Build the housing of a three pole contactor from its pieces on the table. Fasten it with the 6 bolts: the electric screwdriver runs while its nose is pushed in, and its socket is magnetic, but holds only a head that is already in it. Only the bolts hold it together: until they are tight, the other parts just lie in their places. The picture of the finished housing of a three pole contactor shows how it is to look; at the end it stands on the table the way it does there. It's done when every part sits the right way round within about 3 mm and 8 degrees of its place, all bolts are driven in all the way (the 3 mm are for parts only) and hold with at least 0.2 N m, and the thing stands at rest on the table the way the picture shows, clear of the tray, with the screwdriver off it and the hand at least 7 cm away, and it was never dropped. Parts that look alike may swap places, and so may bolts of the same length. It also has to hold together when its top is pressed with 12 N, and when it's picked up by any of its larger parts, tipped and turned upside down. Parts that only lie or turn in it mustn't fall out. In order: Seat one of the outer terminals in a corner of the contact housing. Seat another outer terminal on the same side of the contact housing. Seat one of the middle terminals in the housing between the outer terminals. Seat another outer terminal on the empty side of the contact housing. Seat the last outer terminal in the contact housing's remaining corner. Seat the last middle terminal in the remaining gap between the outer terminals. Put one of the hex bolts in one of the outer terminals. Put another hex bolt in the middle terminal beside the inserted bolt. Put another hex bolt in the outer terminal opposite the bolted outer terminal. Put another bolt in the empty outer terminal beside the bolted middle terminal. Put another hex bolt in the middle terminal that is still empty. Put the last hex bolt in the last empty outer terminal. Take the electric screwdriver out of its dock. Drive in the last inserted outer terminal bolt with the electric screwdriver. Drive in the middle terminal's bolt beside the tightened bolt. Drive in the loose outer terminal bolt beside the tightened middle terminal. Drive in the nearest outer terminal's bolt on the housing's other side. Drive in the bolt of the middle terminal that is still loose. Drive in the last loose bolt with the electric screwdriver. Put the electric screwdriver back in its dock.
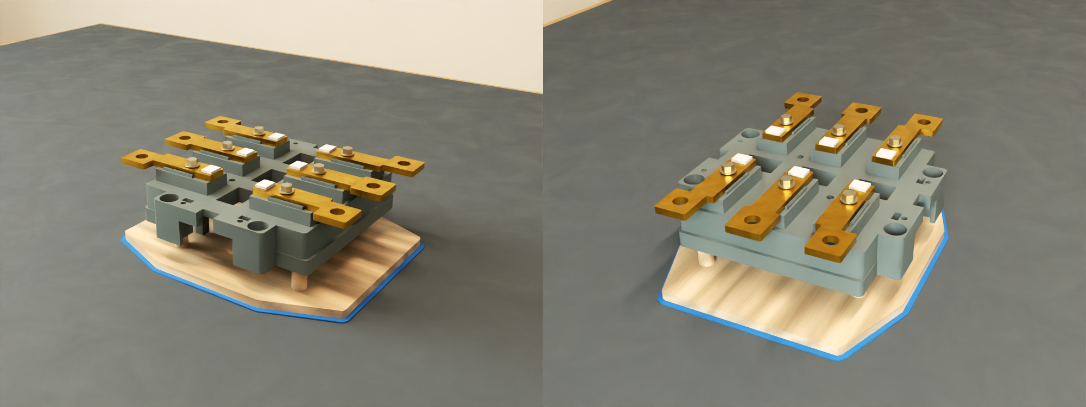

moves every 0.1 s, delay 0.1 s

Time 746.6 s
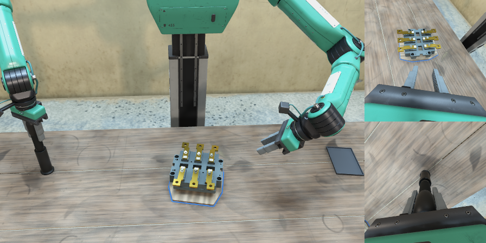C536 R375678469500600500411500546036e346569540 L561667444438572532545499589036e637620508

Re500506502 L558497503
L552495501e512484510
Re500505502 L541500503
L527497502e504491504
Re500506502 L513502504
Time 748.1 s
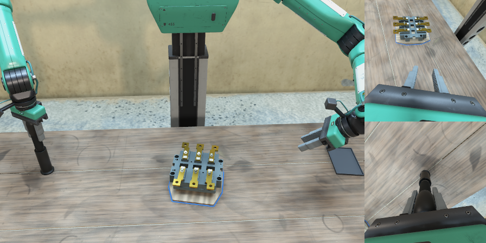C536 R375678469500600500411500546036e346569540 L589666444438572532545499589036e647612516

Le498497498
Re500503501
Le498497498
Re500504501
Le498498498
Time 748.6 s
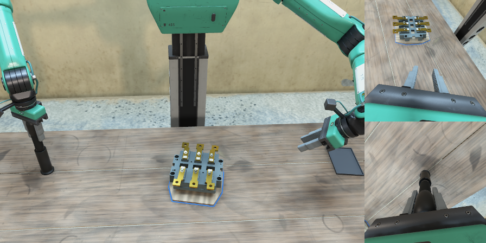C536 R375678469500600500411500546036e346569540 L589665444438572532545499589036e647612516

Re500503501
Le498497498
Re500503500
hold
hold
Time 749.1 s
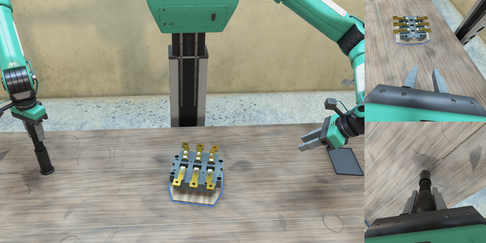C536 R375678469500600500411500546036e346569540 L589666444438572532545499589036e647612516

hold
hold
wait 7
R500497501
R500493502
R500483501
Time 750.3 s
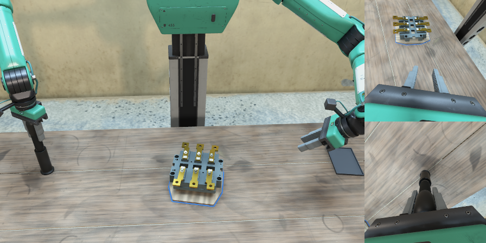C536 R375678469500600500411500546036e346570541 L589665444438572532545499589036e647612516

R500472500
R500463500
R502459500
R506457499
R511456496
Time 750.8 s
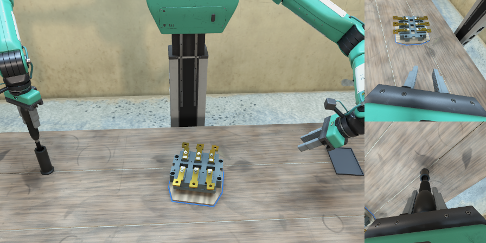C536 R375662469500600500411500546036e345570549 L589665445438572532545499589036e647612516

R522460494
R535467493500498500500
R546475493499497499500
R550482495499497500500
R554488495500497500500
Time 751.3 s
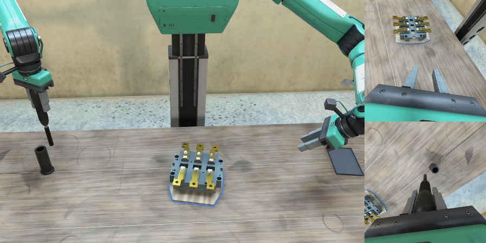C536 R391645465499600500410499544036e345569546 L589665444438572532545499589036e647612516

R555492493500496500500
R556494491500496499500
R556494490500497499500
R556494490500497500500
R554495492500496500500
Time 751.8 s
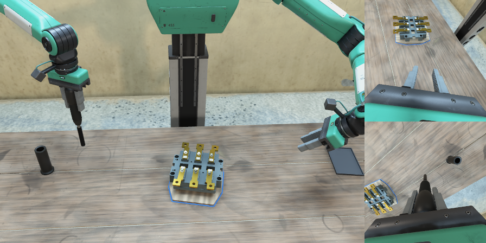C536 R419642460499600500408499538036e351565523 L589665444438572532545499589036e647612516

R554497492499496500500
R554498493499497499500
R556498493500497499500
R555495492500497500500
R556495490500496500500e542496453
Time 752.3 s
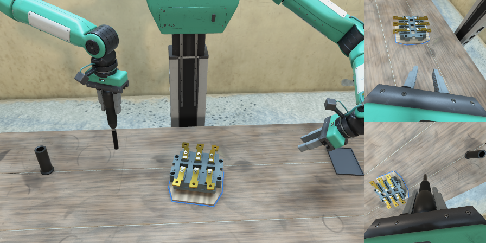C536 R448641455499600500405499532036e365564496 L589665444438572532545499589036e647612516

R555496489500496499500
R553498489500496499500
R552499490499497500500
R549502490499497500500e546502468
R547503490499497500500 Le497499498
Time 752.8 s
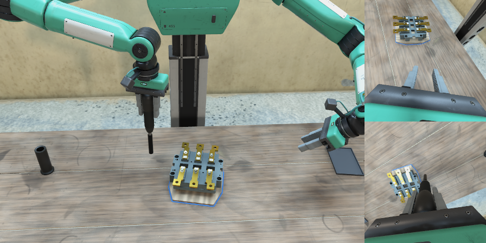C536 R476641449499600500404499526036e387563474 L589665444438572532545499589036e647613516

R540504491500497499500e539504479
R532506494500498499500
R523502494
R515503498499499500500
R508500499
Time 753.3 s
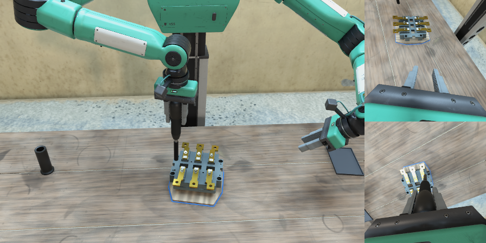C536 R494644444499600500403499523036e406565464 L589666444438572533545499589036e647611516

hold
hold
R499499501
hold
hold
hold
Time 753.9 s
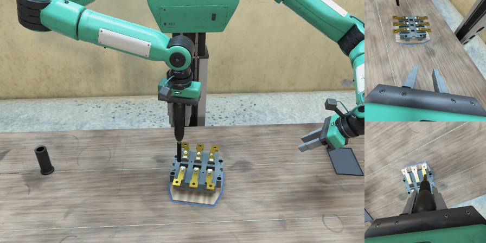C536 R496644444499600499402499522036e408566463 L589666444438572532545499589036e647612516

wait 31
R500499502
R505503503501500501500
R510509504501500503500
R514517505502500505500
R516522507502500506500
R512522506502500506500
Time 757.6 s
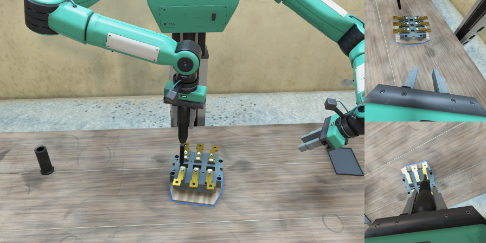C536 R500649445495600501403495522036e414568461 L589665444438572532545499589036e647612516

R506516504501500504500
R501508503500500502500
hold
hold
hold
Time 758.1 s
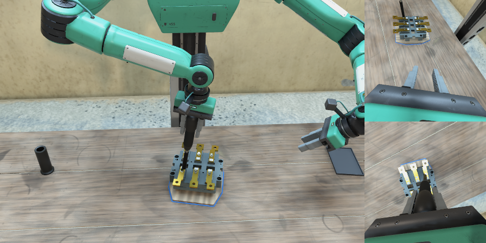C536 R504656447488599503403488522036e422572459 L589666444438572532546499589036e647611516

hold
hold
hold
hold
hold
R499498501
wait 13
R499499501
R498501500
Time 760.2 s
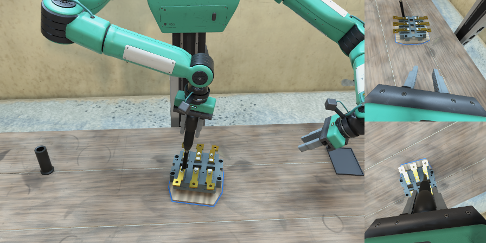C536 R504656447488599503403488522036e423572459 L589666444438572532545499589036e647612516

R497503500
R497502501
R498501501
hold
R498501501
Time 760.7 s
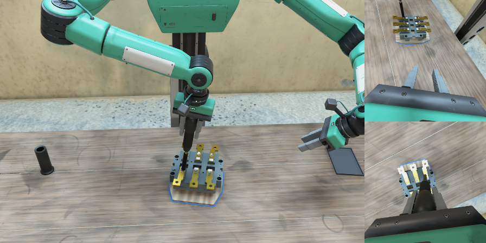C536 R503658446488599503403488522036e422573459 L589665444438572532545499589036e647611516

R497500501
R496500502
R496500502
R496500502
R496500502
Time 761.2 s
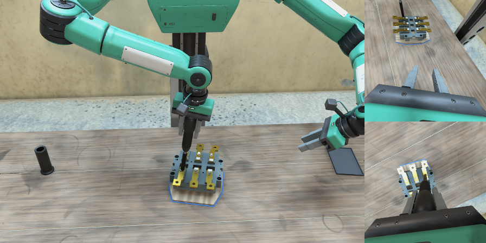C536 R502658446488599503403488522036e422572459 L589666444438572532545499589036e647612516

R496500502
R495499502501500499500
R493499502501500497500
R491500503500500495500
R489500503499500494500
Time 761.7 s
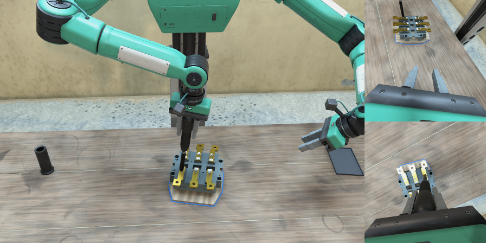C536 R501657446491600503403491522036e418573460 L589666444438572532545499589036e647612516

R489500503500500494500
R491500503500500495500
R494500502
hold
hold
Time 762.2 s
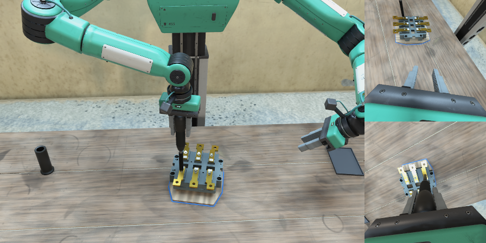C536 R497657447502600501402501522036e409573463 L589665445438572532545499589036e647612516

hold
Re497523503
hold
hold
hold
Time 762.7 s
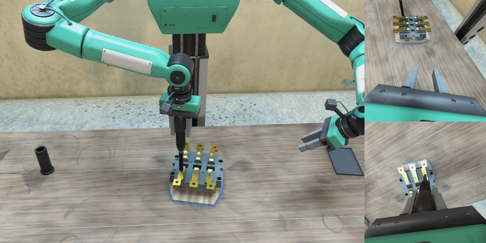C536 R497657447501600501402501522036e407579464 L589666445438572532545499589036e647612516

hold
hold
hold
hold
hold
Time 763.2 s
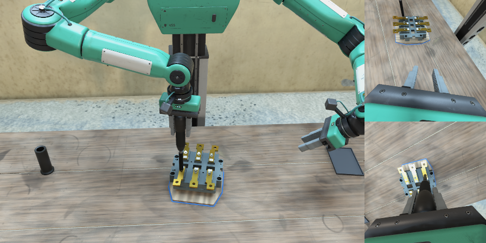C536 R497657447501600501402501522036e407579464 L589665444438572532545499589036e647612516

hold
hold
hold
R501501501
R503502501
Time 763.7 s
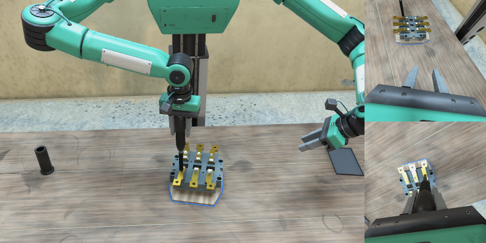C536 R497657447501600501402501522036e407579464 L589665444438572532545499589036e647612516

R503502501
hold
R500502501
hold
hold
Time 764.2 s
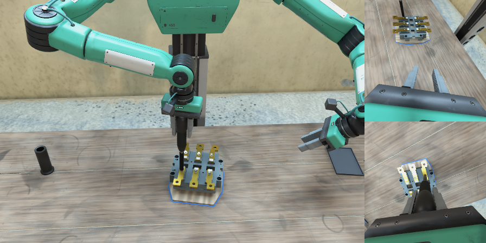C536 R498658447500600502402499522036e409579463 L589665445438572532545499589036e647612516

R500502501
R500502501
hold
R499502501
R499502500
hold
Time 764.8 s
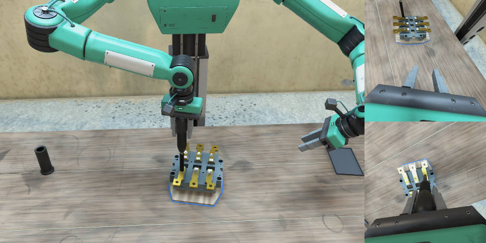C536 R498659447500600501402500522036e409580463 L589665445438572532545499589036e647612516

R500502501
hold
R500502503
R500502503
hold
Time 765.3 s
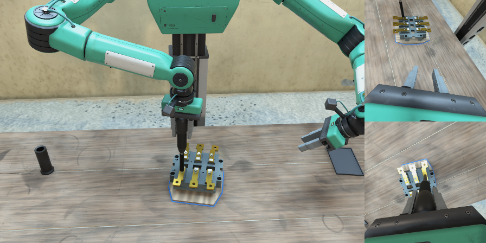C536 R498659447500600501402499522036e409580463 L589665445438572532545499589036e647612516

R499502502
R498502502
R498502501
R499502500
hold
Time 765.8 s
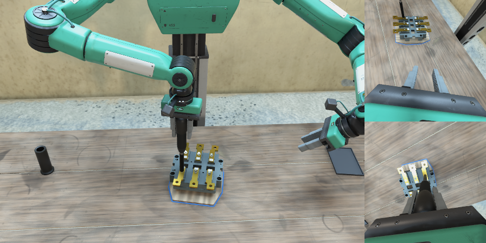C536 R498659447500600501402500522036e409580463 L589665445438572532545499589036e647612516

R500503501
hold
hold
hold
hold
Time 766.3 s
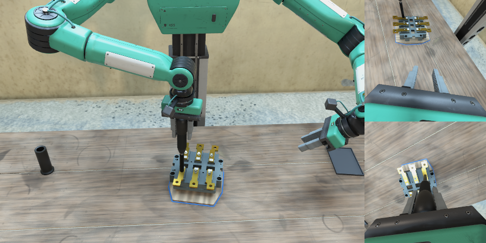C536 R498660447500600501402500522036e409580463 L589665445438572532545499589036e647612516

hold
R499502501
hold
R499502501
hold
